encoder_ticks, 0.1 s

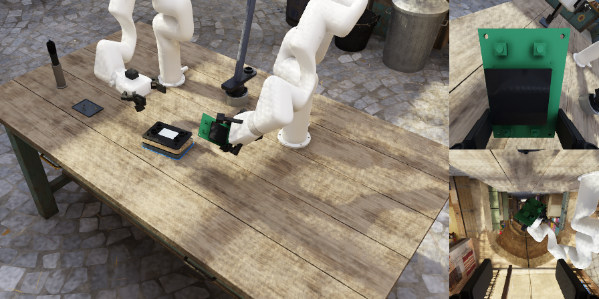R joints 12 7 -5 143 96 87 -150, 418 -43 989, 0 100 0, -100 0 -1, 87. L joints 16 -21 -29 156 44 59 -92, 364 247 918, 3 -73 -68, -80 -42 42, 84. Camera 1282 988 1878, -59 -48 -65, -63 77 0
2185,2122,1990,3679,3141,3038,339,87,2235,1811,1713,3824,2544,2722,998,84

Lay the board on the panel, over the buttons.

2185,2123,1990,3679,3140,3039,339,87,2325,1887,1676,3799,2723,2772,804,74
